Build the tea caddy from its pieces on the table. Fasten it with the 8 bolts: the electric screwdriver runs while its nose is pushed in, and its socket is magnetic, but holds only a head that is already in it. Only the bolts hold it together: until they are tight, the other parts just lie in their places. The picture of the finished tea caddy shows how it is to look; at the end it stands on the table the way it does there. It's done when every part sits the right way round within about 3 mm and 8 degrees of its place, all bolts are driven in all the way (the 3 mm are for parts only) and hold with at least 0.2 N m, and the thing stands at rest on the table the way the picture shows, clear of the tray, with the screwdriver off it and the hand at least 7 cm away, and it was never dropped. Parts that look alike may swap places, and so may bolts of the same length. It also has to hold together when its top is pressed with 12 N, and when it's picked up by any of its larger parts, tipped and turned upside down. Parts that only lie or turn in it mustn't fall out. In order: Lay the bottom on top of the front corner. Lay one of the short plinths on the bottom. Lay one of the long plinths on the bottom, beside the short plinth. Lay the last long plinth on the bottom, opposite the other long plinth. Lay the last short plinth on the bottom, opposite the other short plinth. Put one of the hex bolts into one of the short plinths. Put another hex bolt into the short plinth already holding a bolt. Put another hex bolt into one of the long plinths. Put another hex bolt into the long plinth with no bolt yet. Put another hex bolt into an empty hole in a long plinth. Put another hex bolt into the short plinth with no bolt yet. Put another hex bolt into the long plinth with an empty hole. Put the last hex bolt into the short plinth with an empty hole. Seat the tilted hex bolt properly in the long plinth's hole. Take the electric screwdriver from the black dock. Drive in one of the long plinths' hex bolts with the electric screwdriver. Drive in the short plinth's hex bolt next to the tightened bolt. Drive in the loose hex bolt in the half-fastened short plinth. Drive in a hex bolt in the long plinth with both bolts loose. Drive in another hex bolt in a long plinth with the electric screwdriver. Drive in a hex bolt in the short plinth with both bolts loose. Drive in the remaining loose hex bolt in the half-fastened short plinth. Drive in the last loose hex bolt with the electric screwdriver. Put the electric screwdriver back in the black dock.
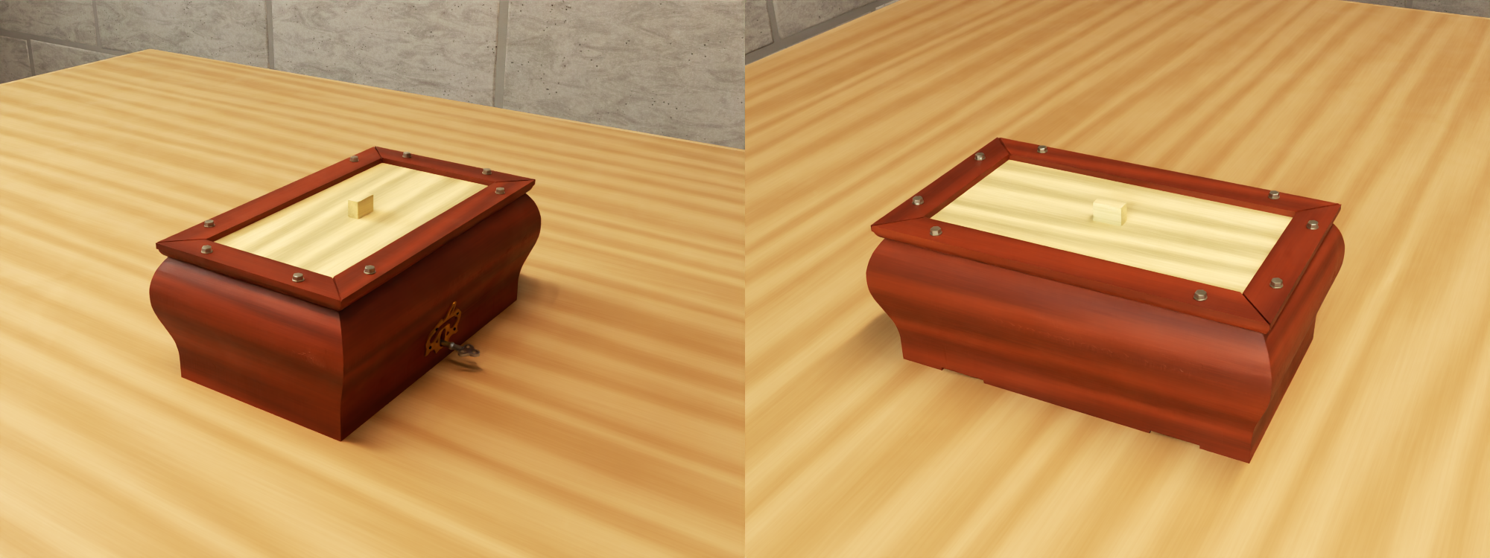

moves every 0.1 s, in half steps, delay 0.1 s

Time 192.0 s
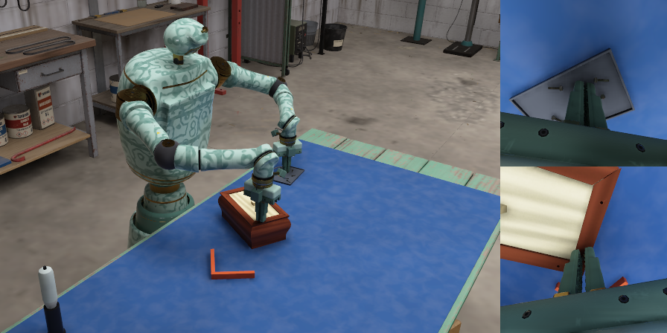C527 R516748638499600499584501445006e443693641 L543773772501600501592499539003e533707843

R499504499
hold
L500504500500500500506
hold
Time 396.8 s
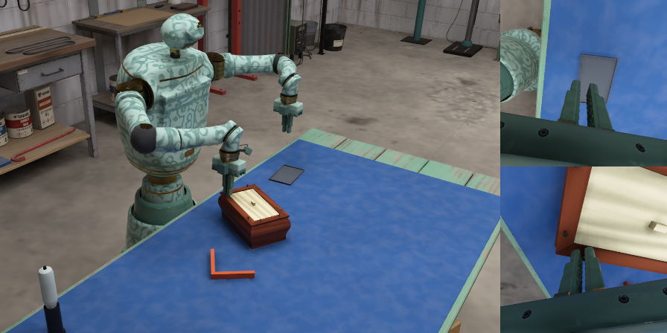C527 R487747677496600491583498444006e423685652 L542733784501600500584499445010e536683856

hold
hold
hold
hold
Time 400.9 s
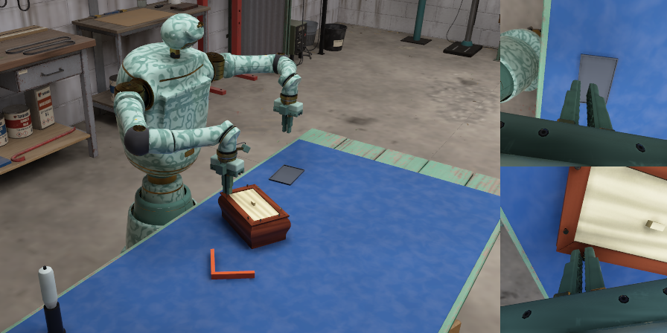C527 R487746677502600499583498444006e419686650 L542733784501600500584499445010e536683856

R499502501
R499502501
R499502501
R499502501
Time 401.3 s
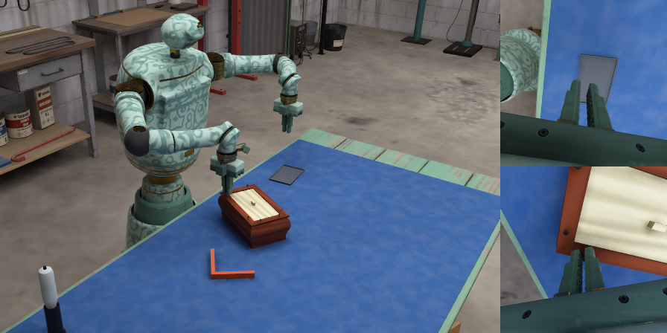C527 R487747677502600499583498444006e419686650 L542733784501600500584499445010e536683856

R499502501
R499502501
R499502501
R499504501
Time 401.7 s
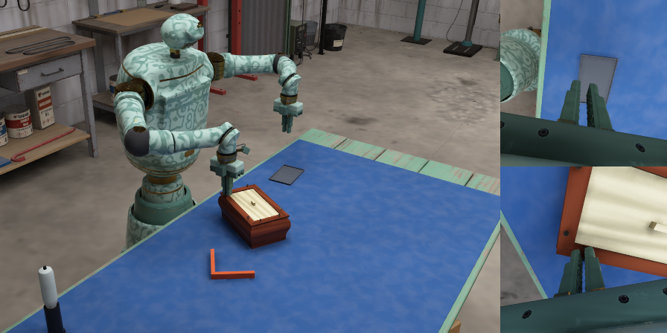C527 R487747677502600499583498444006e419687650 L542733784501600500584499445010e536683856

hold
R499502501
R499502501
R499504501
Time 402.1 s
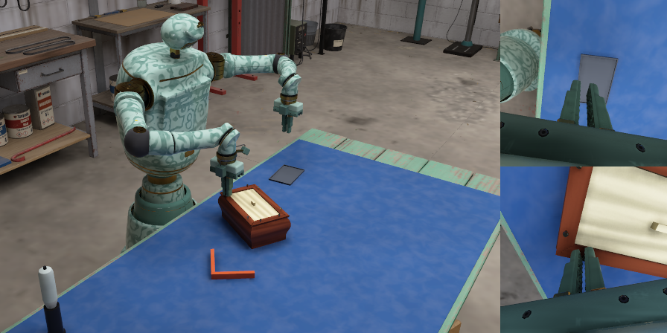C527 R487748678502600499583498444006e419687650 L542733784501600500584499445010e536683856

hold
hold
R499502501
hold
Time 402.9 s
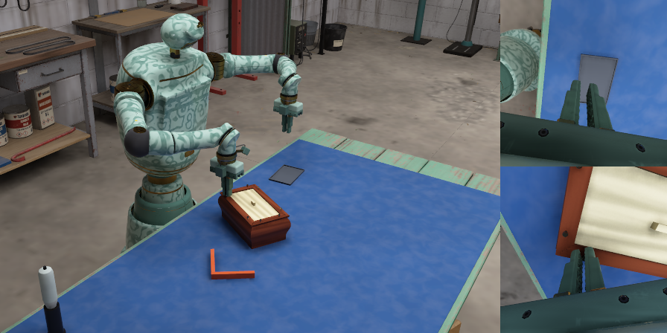C527 R487748678502600499583498444006e419687650 L542733784501600500584499445010e536683856

hold
hold
hold
hold
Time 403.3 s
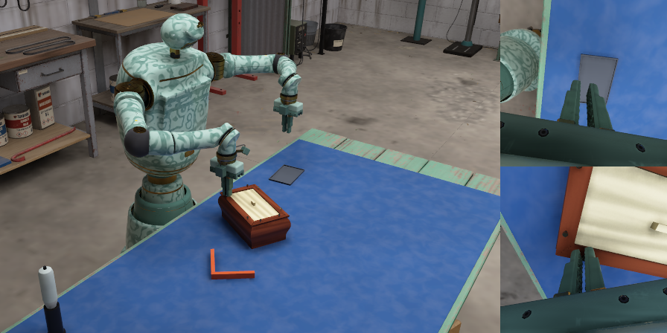C527 R487748678502600499583498444006e419687650 L542733784501600500584499445010e536683856

Re500510500
hold
hold
hold
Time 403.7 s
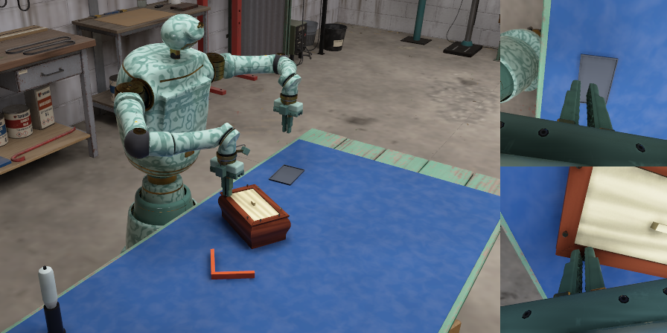C527 R487748678502600499583498444006e419688650 L543733784501600500584499445010e536683856

hold
hold
hold
hold
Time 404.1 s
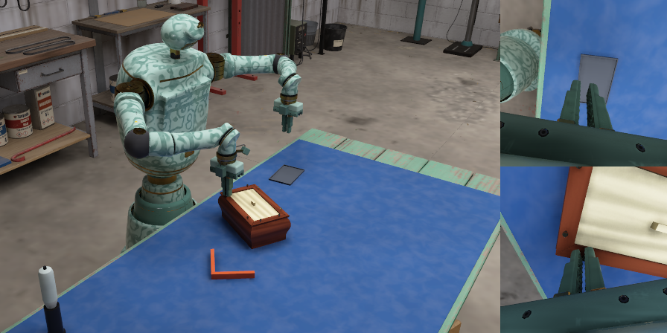C527 R487748678502600499583498444006e419688650 L542733784501600500584499445010e536683856

hold
hold
hold
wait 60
R499502501500500500515
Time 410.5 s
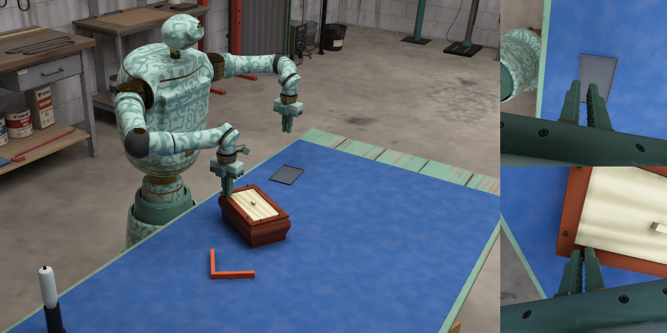C527 R487748678502600499583498444006e419688650 L542733784501600500584499445010e536683856

R499502501500500500510
hold
hold
R500496500
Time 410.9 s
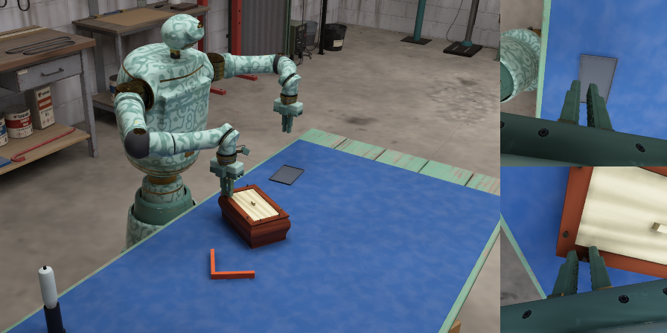C527 R487749678502600499583498444016e419688650 L543733784501600500584499445010e536683856

R500488500
R500478500
R499470501
R500468503501500501500
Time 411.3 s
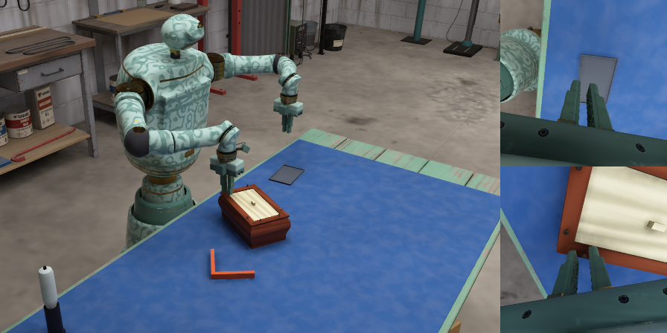C527 R487745678502600499583498444016e419687650 L543733784501600500584499445010e536683856

R500476503
R499488501500500503500
hold
R499498499501500501500
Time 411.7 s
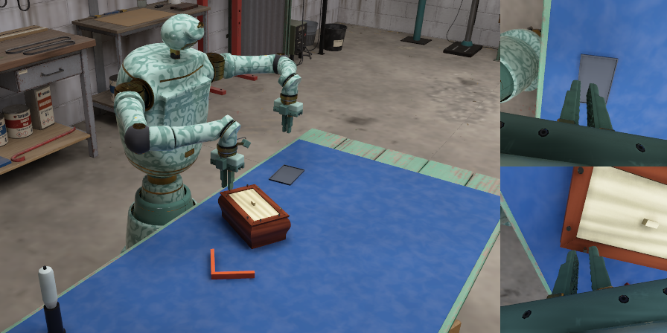C527 R487741678500600499583499444016e419684650 L543733784501600500584499445010e536683856

hold
hold
hold
hold
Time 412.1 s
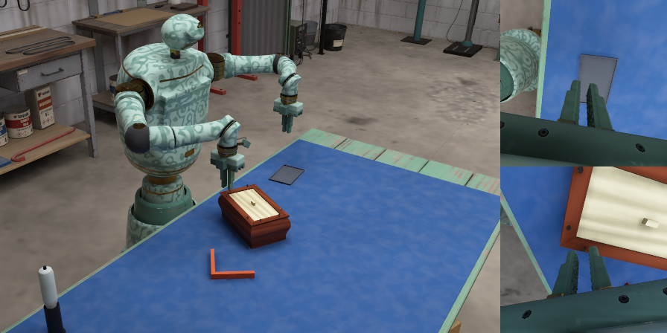C527 R487741678500600500583500444016e419684650 L542733784501600500584499445010e536683856

hold
hold
B500495500
B500486500
B500475500
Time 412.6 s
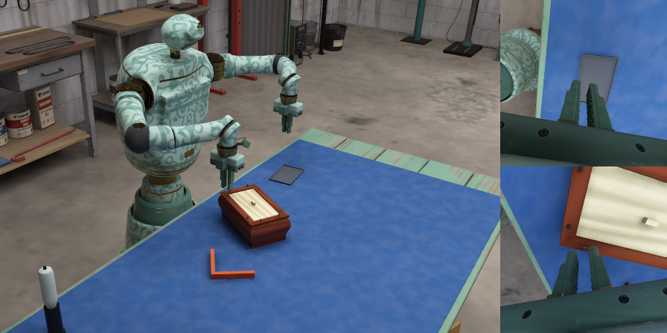C527 R486741677500600500583500444016e419684650 L542733783500600500584499445010e536683855

B500465500
B500457500
B499451500
B499444500
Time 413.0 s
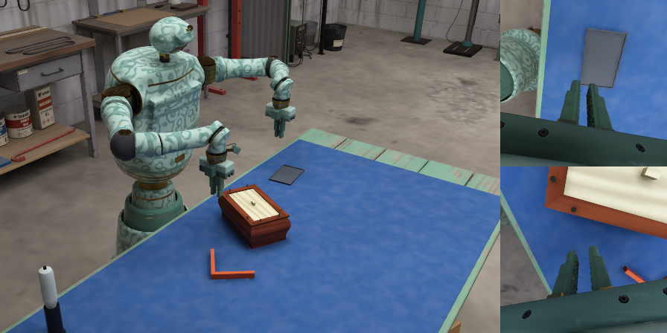C527 R477741663500600500583500444016e411684637 L533733769501600500584499445010e528683843

B500441500
B500440500
B500442499
R500498503 B500445499
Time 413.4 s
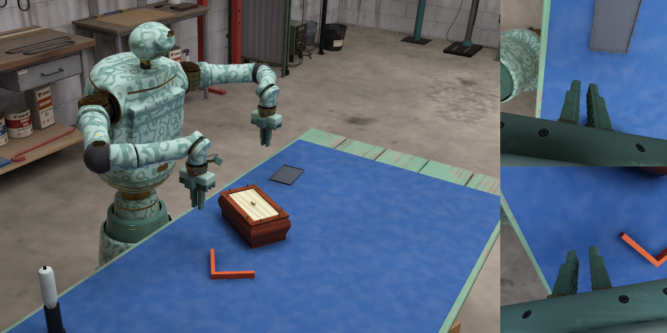C527 R463741641500600500583500444016e397684617 L518733747501600500584500445010e514683822

B500450500
B500458500
B500466500
B500476500
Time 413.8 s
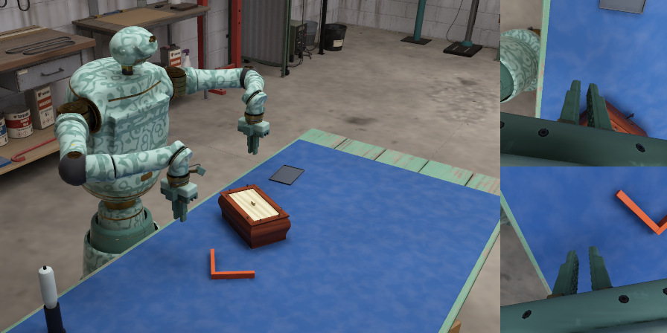C527 R451741624500600500583500444016e385684598 L507733730501600500584499445010e502683804

B500487500
hold
hold
hold
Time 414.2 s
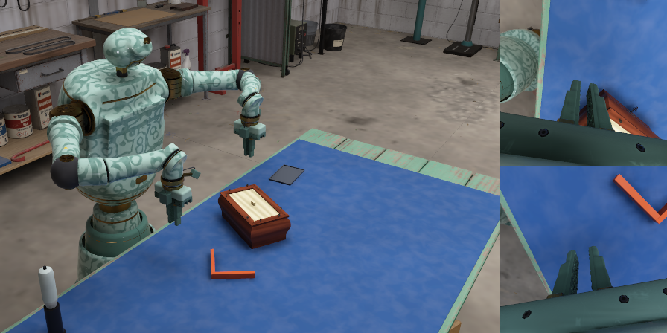C527 R449741620500600500583500444016e381684593 L505733726501600500584499445010e498683798

hold
hold
hold
hold
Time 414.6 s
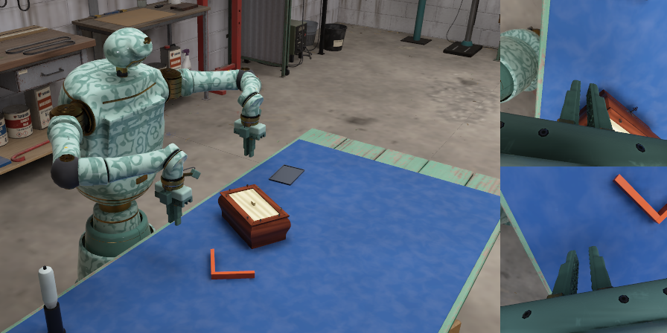C527 R449741620500600500583500444016e381684593 L505733726501600500584499445010e498683798

hold
hold
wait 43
R497494497500502500540
R491482489500506500540
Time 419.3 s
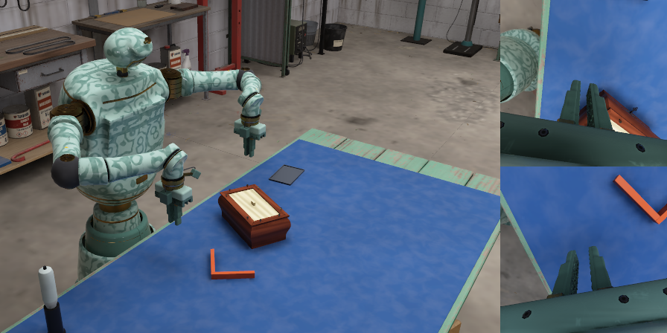C527 R449741620500600500583500444017e381684593 L505733726501600500584499445010e498683798

R481464476500512500531
R469442461500520500500
R459430448500528500500
R450426440500532500500
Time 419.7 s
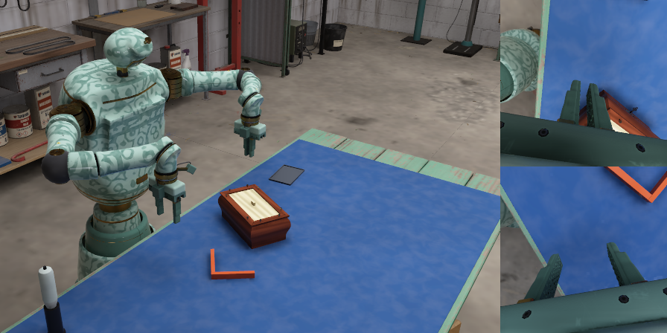C527 R444732613500600500575500434062e376679591 L505733726501600500584499445010e498683798

R446426435500534500500
R446426433499534501500
R446432430500534503500
R441440425501538501500
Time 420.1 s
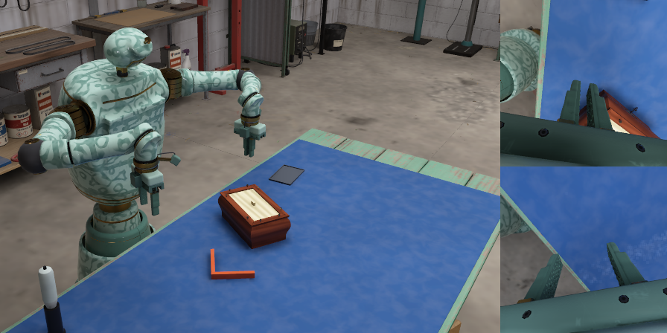C527 R432716599501600500556500417062e362672590 L505733726501600500584499445010e498683798

R439454423500540500500
R439472423499540501500
R439484420500540503500
R440494421500540503500
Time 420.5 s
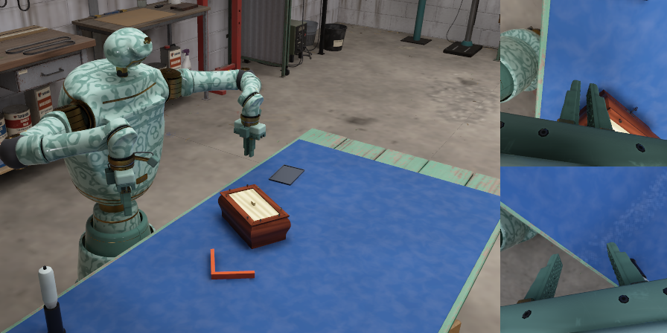C527 R419707582501600500530500404062e350669591 L505733726501600500584499445010e498683798

R440500421499542501500
R439498420499542501500
R437496418499540501500
R436498420497540500500
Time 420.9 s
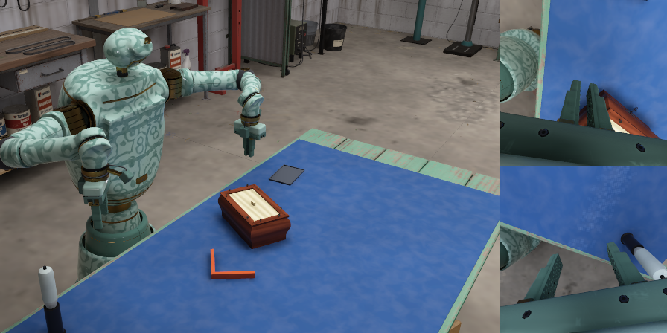C527 R406707565500600501499501400062e342670592 L505733726501600500584499445010e498683798

R436500420497542500500
R437500421500540500500
R437500421500540500500
R439504423499540501500
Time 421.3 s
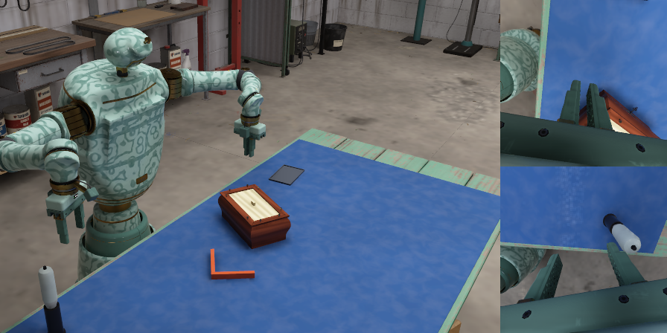C527 R392707547501600501469501405062e339672593 L505733726501600500584499445010e498683798

R446512430499536501500
R459524445499528501500
R471530463496518501500
R483524480496510501500
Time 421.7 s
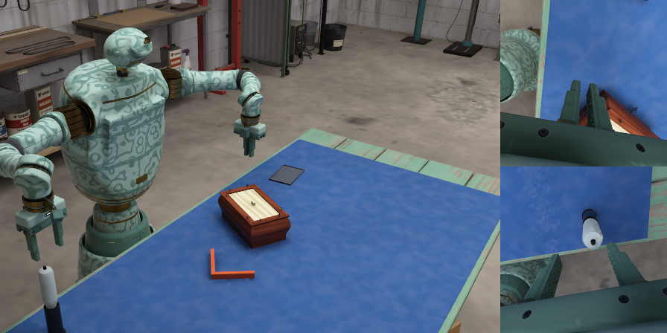C527 R382710534500600501447501415062e341672592 L505733726501600500584499445010e498683798

R491516492
hold
hold
R500498500
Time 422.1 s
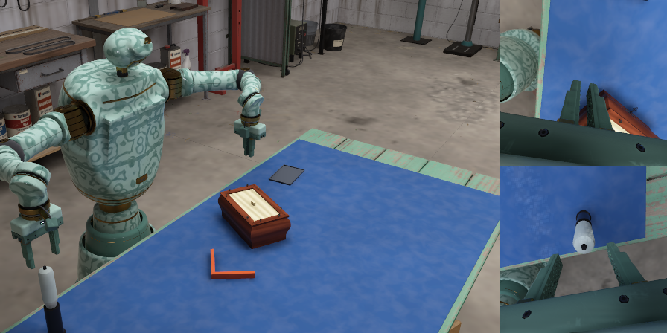C527 R380714532500600500445500417062e341673592 L505733726501600500584499445010e498683798

hold
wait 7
R500504500
R499516499
R499530499501502499500
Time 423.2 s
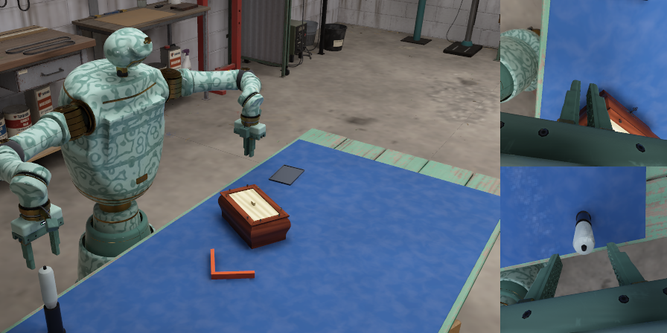C527 R380714532500600500445500417062e341673592 L505733726501600500584499445010e498683798

R499544501
R501554501500500500500
R500556500
R500556500
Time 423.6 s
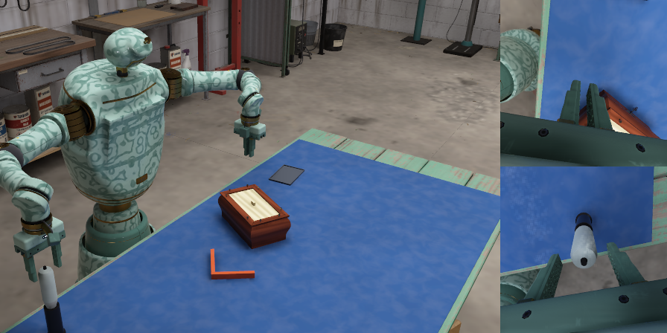C527 R380725532500600501444500417062e340676592 L505733726501600500584499445010e498683798

R499550501
R499540501
R499524499
R499512499
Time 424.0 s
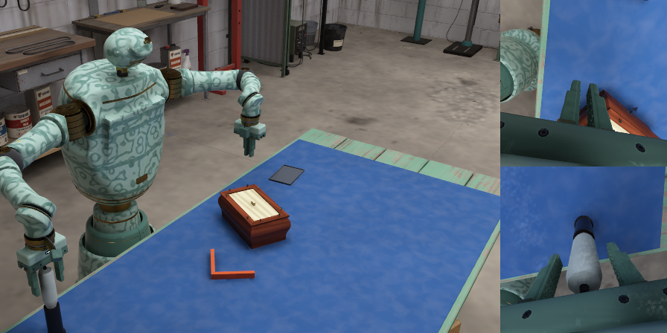C527 R380735532500600500444500417062e340679592 L505733726501600500584499445010e498683798

R500504500e500494500
hold
hold
R499500501500500500460
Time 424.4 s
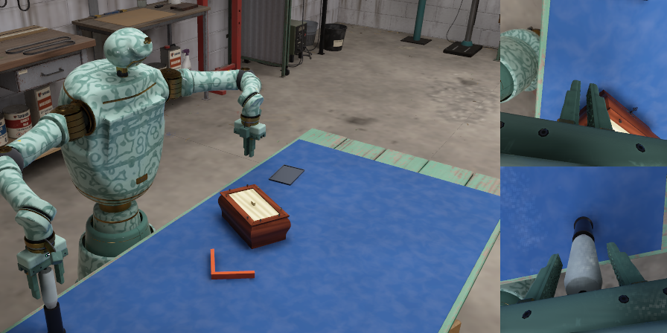C527 R380736532500600500444500417062e340679592 L505733726501600500584499445010e498683798

R499500501500500500460
R499498501500500500460
R499498499500500500490
R500498500500500500490
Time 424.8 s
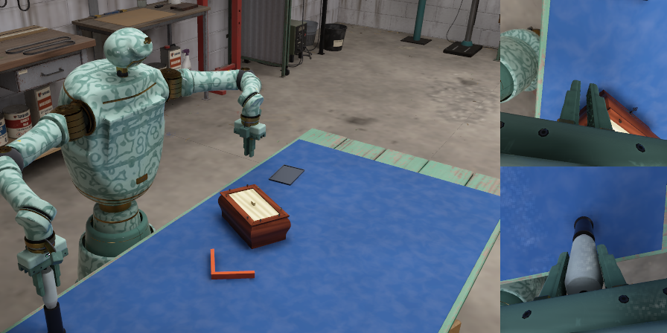C527 R380736532500600501444501417037e340679592 L505733726501600500584499445010e498683798

R500498500500500500490
hold
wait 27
R499492501
R499482501
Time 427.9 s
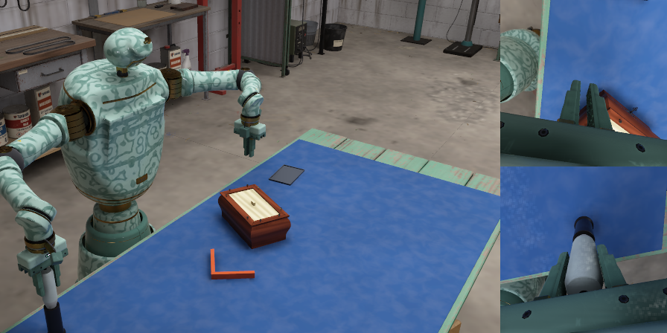C527 R380736532500600501444501417037e340679592 L505733726501600500584499445010e498683798

R499464501
R497442500
R499428499
R500422500
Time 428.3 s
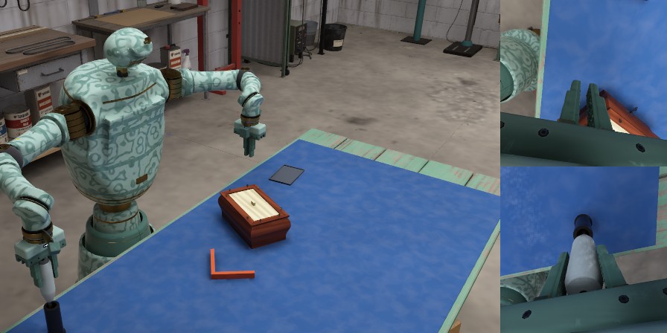C527 R380727531500600501444501417037e340677592 L505733726501600500584499445010e498683798

R500422500
R501422501
R501430501
R501448501
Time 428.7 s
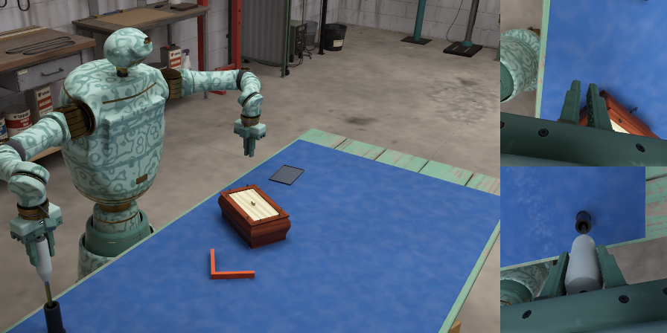C527 R380711531500600501444501417037e342673592 L505733726501600500584499445010e498683798

R499466501
R499482501
R499490501
R500494503
